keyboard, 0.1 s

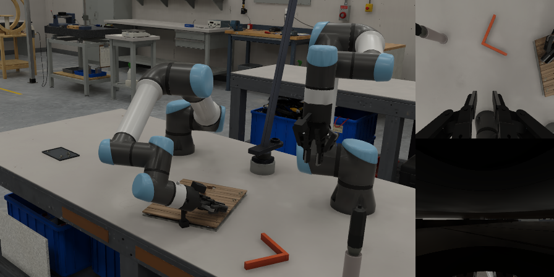R 55 655 1414, 81 40 43, -46 -1 89, 14. L 304 427 1272, 0 100 -2, -75 1 66, 28. Camera 698, 1 29 96, 100 -3 0

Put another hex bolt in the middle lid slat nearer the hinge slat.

R> r3
